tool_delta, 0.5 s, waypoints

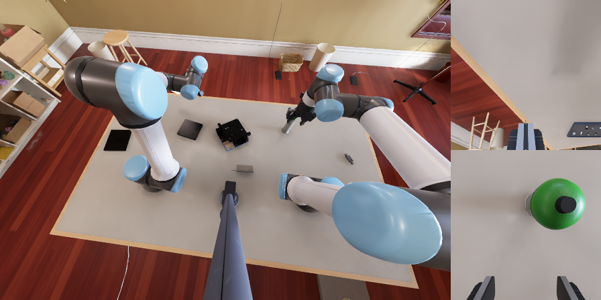R 365 642 460, -1 100 0, 99 1 -12, 58. L -252 702 740, -48 83 29, -51 0 -86, 0. Camera 842, 0 91 42, 100 0 0

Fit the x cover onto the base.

R500500500 L543519472462500444499
